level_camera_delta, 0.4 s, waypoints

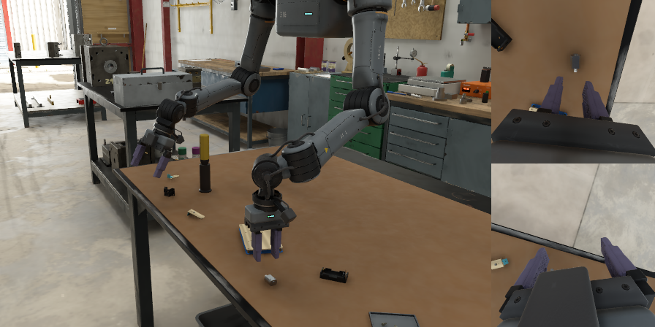R -328 463 1460, -40 88 -25, -82 -22 54, 94. L 52 530 995, 0 100 0, -94 0 -33, 36. Base. Camera 594, 0 29 96, 100 -1 0

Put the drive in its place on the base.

R500500500 L508513479500484500500 B500500500
